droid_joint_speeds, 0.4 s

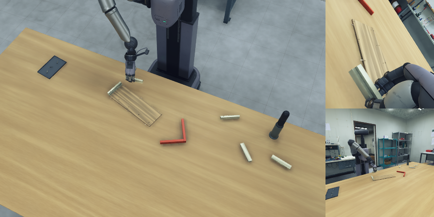R joints 130 19 35 122 50 34 -75, 465 -10 62, 0 0 -100, 95 32 0, 10, tips 12 26 105, 18 50 105, 3 48 105, -11 45 102. Torso joints 683. Base. Camera 1409 631 1552, -48 -23 -85, -43 90 -1

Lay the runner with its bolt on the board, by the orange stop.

[0.10, -0.25, -0.26, -0.33, 0.12, -0.84, -0.53, 1.00, 0.000, 0.000, 0.000, 0.000, 0.000, 0.000, 0.000, 0.000, 0.000, 0.000, 0.000, 0.000, 0.000, 0.000, 0.000, 0.000]
